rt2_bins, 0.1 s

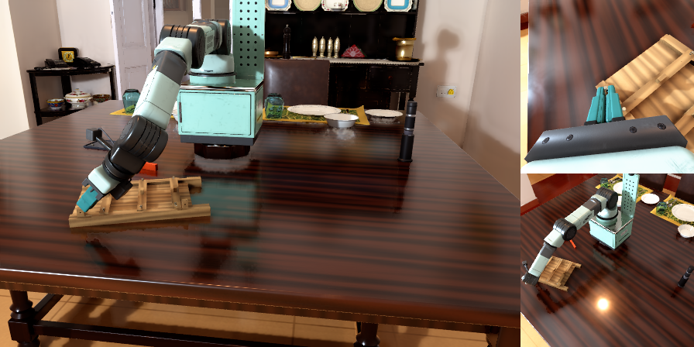R 619 -168 54, -15 -69 -71, -99 16 5, 6. Camera 1436 313 429, -94 -12 -33, -13 99 1

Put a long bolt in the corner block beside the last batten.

0 128 128 127 128 128 128 254
